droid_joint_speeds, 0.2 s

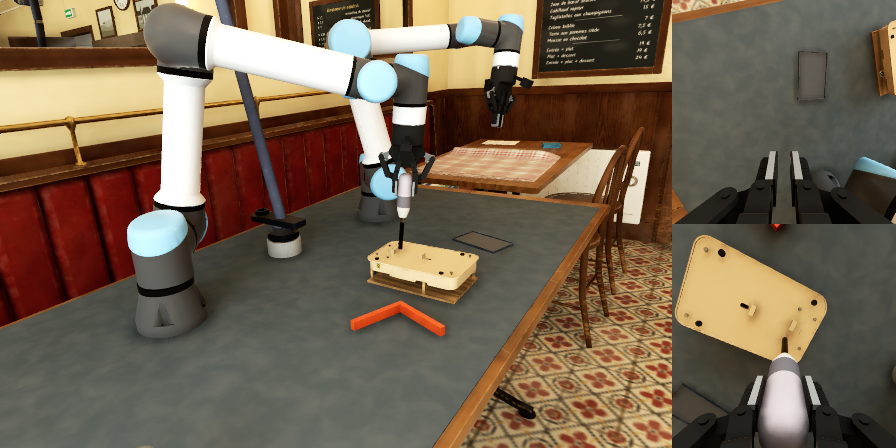R joints 41 12 94 103 87 104, 378 54 987, -8 -1 -100, -89 -45 8, 33. L joints -45 -14 103 78 80 -63, 428 538 1092, -1 -26 -97, -29 -93 25, 11. Camera 913 -887 1257, -59 74 -32, 79 61 -6

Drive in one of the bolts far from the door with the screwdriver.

[-0.17, 0.34, -0.48, -0.56, -0.22, -0.20, 0.73, 0.00, 0.00, 0.00, 0.00, 0.00, 0.00, 0.87]
